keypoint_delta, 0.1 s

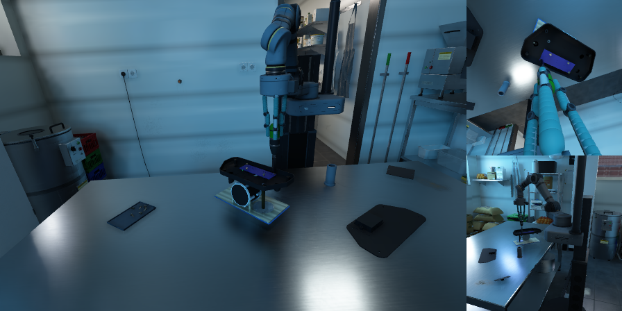R 136 231 765, 1 100 2, -91 2 -41, 35. Base. Camera 512, -2 37 93, 100 5 0

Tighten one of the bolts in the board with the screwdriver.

R499500499467501485531499514 B500500500
